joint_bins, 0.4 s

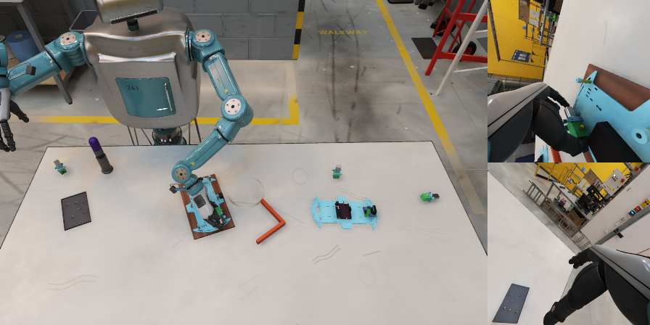R joints 83 49 -30 114 65 -115 42, 486 -291 412, 0 0 -100, 100 0 0, 96, tips 15 -12 123, 21 106 124, 4 106 125. L joints 83 28 -111 83 35 -84 79, 557 279 32, -14 51 -85, -96 -28 -1, 48, tips 14 -3 124, 15 -88 126, 6 -45 63. Torso joints 290. Base. Camera 1226 371 1148, -64 0 -77, 2 100 -1

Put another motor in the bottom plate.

128 128 128 128 128 128 128 255 128 128 128 128 128 128 128 128 128 131 129 130 132 130 124 126 133 128 130 128 128 128 128 128 128 128 128 128 128 128
